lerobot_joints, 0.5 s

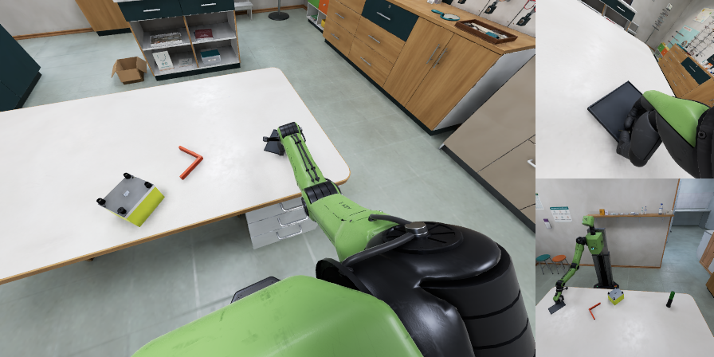R joints 34 13 57 -60 22, 654 -312 759, -4 4 -100, 90 -44 -6, 0, tips 18 35 106, 19 58 107, 6 43 74, -10 40 66. Torso joints 692. Base. Head -22 56. Camera 115 -27 1435, 52 -21 -83, -38 -93 0
{"j1.pos": 34.3, "j2.pos": 13.2, "j3.pos": 57.1, "j4.pos": -60.0, "j5.pos": 22.1, "grip.pos": 0, "thumb_x.pos": 17.6, "thumb_y.pos": 35.5, "thumb_z.pos": 106.3, "index_x.pos": 18.6, "index_y.pos": 58.3, "index_z.pos": 107.4, "middle_x.pos": 5.8, "middle_y.pos": 43.3, "middle_z.pos": 74.4, "ring_x.pos": -9.9, "ring_y.pos": 40.0, "ring_z.pos": 66.0, "t1.pos": 691.5, "forward.pos": 0.0, "left.pos": 0.0, "turn_left.pos": 0.0, "pan.pos": -22.1, "tilt.pos": 56.0}

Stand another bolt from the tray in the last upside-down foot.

{"j1.pos": 34.2, "j2.pos": 13.2, "j3.pos": 57.0, "j4.pos": -59.9, "j5.pos": 22.0, "grip.pos": 0, "thumb_x.pos": 18.5, "thumb_y.pos": 41.9, "thumb_z.pos": 103.0, "index_x.pos": 19.4, "index_y.pos": 53.0, "index_z.pos": 105.1, "middle_x.pos": 5.9, "middle_y.pos": 43.2, "middle_z.pos": 70.0, "ring_x.pos": -9.9, "ring_y.pos": 40.0, "ring_z.pos": 61.8, "t1.pos": 691.4, "forward.pos": 0.0, "left.pos": 0.0, "turn_left.pos": 0.0, "pan.pos": -22.0, "tilt.pos": 55.8}
